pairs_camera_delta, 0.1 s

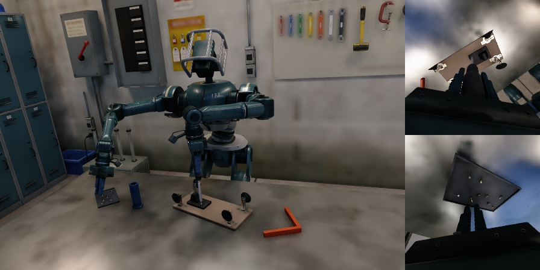R -480 263 1367, -10 99 -8, 90 6 -44, 10. L -20 124 1144, 8 94 32, -16 -30 94, 36. Base. Camera 677, -10 -94 -32

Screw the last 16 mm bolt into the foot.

R: position x=+0 y=+1 z=+0 rotation rx=-0.1 ry=-0.1 rz=+0.2 grip=+1 | L: position x=+0 y=+0 z=+0 grip=-36 | base forward=+0 left=+0 turn_left=+0.0
